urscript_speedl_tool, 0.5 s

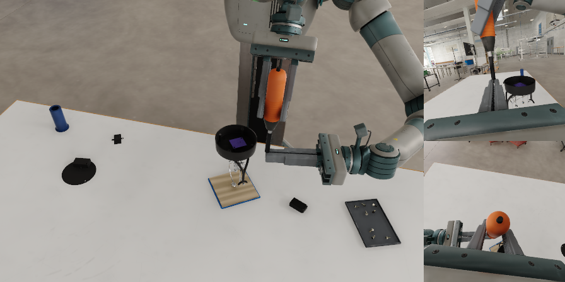R 125 494 612, -15 81 -56, -97 0 26, 36. L 137 630 622, -100 1 9, 9 0 100, 3. Base. Camera 1626, 0 68 73, 100 1 0

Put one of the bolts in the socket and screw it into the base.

speedl(in_tool([0.000, 0.000, 0.000, 0.00, 0.00, 0.00]), a=5) # right
rq_move(202) # right
speedl(in_tool([0.001, -0.001, -0.002, 0.00, 0.00, 0.00]), a=5) # left
rq_move(244) # left
set_base([0.000, 0.000, 0.000])
